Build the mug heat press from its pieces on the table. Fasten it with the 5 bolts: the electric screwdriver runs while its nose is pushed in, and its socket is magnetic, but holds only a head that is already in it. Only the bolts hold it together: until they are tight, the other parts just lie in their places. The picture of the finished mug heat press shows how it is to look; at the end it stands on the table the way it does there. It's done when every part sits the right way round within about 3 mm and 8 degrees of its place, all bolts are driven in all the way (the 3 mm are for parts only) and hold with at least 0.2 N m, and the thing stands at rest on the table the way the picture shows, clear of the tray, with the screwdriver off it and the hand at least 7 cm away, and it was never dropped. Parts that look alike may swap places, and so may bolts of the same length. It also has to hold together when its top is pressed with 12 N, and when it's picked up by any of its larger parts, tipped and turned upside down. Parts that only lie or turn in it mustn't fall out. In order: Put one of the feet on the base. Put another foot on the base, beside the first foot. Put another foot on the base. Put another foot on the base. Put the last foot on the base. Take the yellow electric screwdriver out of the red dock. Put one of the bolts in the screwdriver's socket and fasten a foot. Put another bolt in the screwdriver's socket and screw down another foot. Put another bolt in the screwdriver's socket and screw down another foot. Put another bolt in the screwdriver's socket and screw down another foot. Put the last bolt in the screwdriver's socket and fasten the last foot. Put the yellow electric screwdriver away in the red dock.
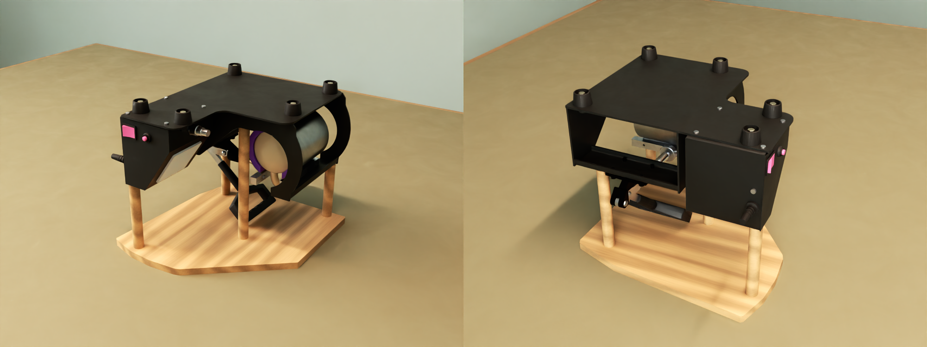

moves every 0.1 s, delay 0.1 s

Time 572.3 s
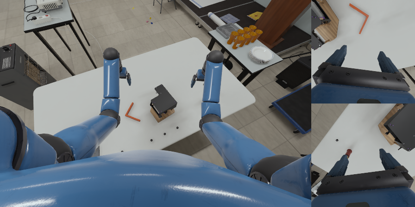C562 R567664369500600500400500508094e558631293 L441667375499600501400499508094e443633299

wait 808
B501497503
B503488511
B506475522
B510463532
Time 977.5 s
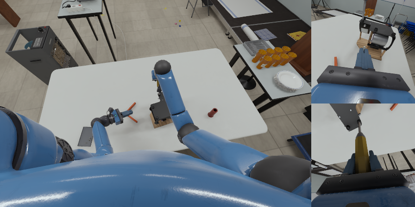C562 R501657378495589545401501488036e534635284 L455701340583528548550501413001e443648252

R500502500501501501500
R500502499
R498502499501500501500
hold
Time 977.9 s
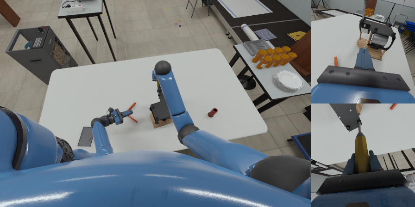C562 R501657378496589546401501489036e534635283 L455701340583528548550501413001e443648252

R498502501
R498502501
R498502501
R498502501500502501500
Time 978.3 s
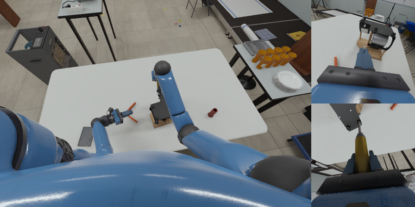C562 R501658378496589546401501489036e534635283 L455701340583528548550501413001e443648252

hold
R498502501501499502500
R498502500501496502500
hold
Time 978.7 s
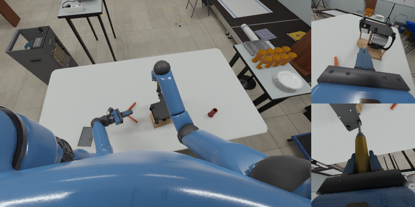C562 R501658378496589545401501488036e534635283 L455701340583528548550501413001e443648252

R498501501
R499502501
hold
hold
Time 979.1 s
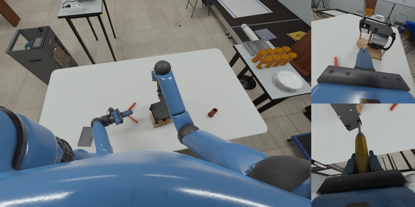C562 R501658378495589545401501487036e534635283 L455701340583528548550501413001e443648252

hold
R499501501501502502500
R499501501501504502500
hold
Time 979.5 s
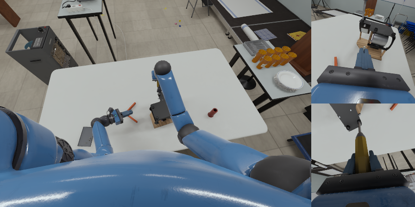C562 R501657378496589545401501490036e533635283 L455701340583528548550501413001e443648252

R498502501501499501500
R497502501501497501500
R498502501501497502500
R499502501501500502500
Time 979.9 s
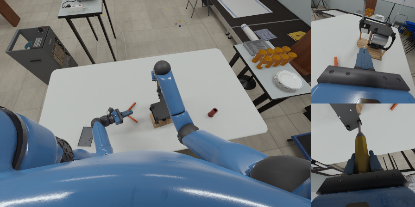C562 R501658378495589545401501487036e534635283 L455701340583528548550501413001e443648252

R500501500501503502500
R499501500501503501500
R498502501501500501500
R497502500500497501500
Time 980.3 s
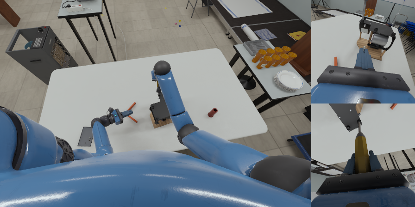C562 R501658378497589546401501490036e533635283 L455701340583528548550501413001e443648252

R498502500500497502500
R499502501501499502500
R498502501501502502500
R499501500501504502500
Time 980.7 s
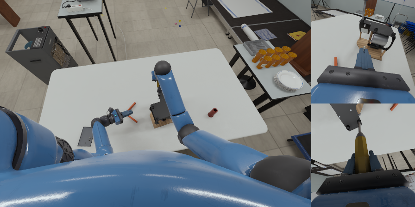C562 R501658378496589545401501489036e533635283 L455701340583528548550501413001e443648252

hold
R498502500
R498502500500500501500
R499502500
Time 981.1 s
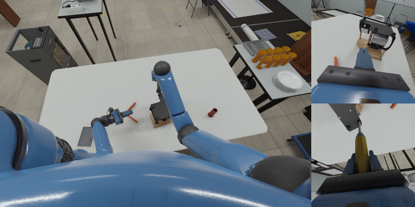C562 R501657378497589546400501491036e533635283 L455701340583528548550501413001e443648252

R499502500
R498502501500499502500
R497502501500497502500
R497502500500496502500
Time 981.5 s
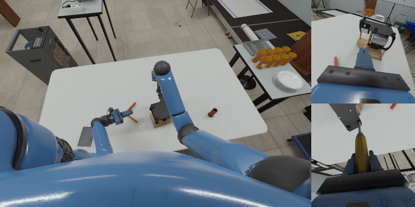C562 R501658378496589545401501489036e533635283 L455701340583528548550501413001e443648252

R498502499
hold
L500500500
R499502500
hold
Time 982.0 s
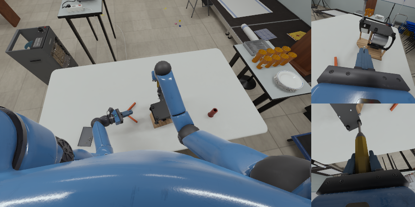C562 R501658377495589546401501487036e534635283 L455702339583528548550501413001e443648252

R499502501500501501500
R497502501500503501500
R498502502500504501500
R499502502
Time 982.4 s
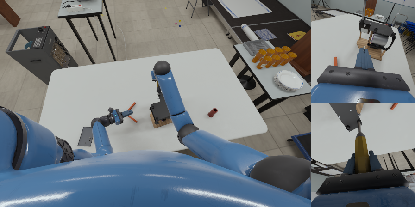C562 R501658378497589545400502490036e533635284 L455701340583528548550501413001e443648252

R500502500501498502500
R500502499501496502500
R499502499
R499502500501501501500
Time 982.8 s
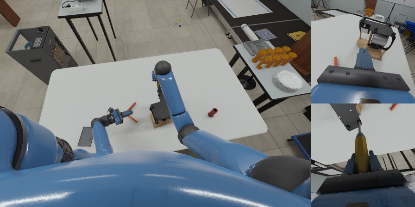C562 R501658378495589545401501487036e534635283 L455702339583528548550501413001e443648252

hold
hold
R500502501
hold
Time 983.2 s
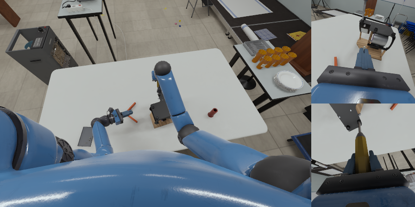C562 R501658378496589546401501489036e534635283 L455701340583528548550501413001e443648252

R500502500500501501500
R499502501500502501500
hold
R497502499501499501500
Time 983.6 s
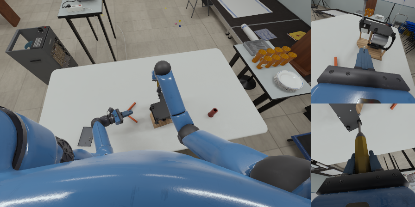C562 R501658378496589545400501490036e534635283 L455701340583528548550501413001e443648252

R496502499501497501500
R498502500
R499501500500500502500
R498502501500503502500
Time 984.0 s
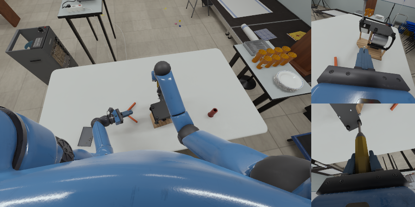C562 R501657377495589546401501488036e534635283 L455701340583528548550501413001e443648252

R498502500
R497502500500500502500
R497502500500498502500
R498502500
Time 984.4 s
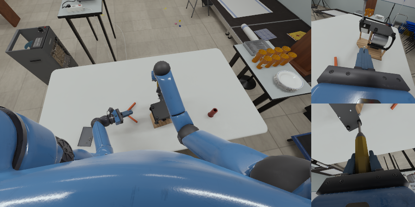C562 R501658378496589546401502489036e533635283 L455701339583528548550501413001e443648252

hold
R499502500
hold
R497502500500499502500
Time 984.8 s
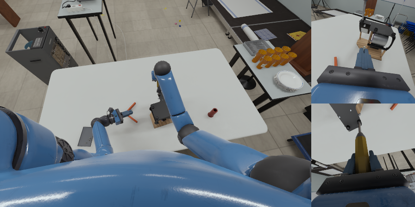C562 R501658378496589546401501489036e534635283 L455702339583528548550501413001e443648252

R496502501500498501500
R496502500500500502500
R498501501500503502500
R499502501
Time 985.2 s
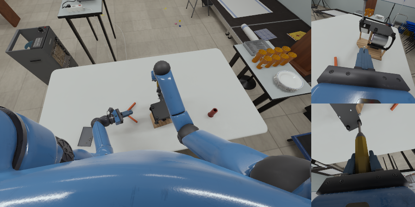C562 R501658378497589545401502489036e533635283 L455701340583528548550501413001e443648252

hold
hold
R499501500501500502500
R499502500501501502500
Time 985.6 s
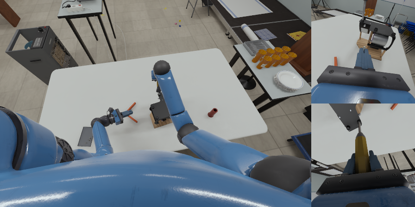C562 R501658378497589545401501490036e533635283 L455701339583528548550501413001e443648252

R497502501
R497502501501499502500
R498502501501497502500
hold
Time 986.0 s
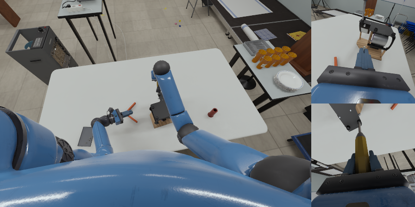C562 R501658378496589545401501489036e533635283 L455701340583528548550501413001e443648252

hold
R499501501
hold
R499502501501499502500
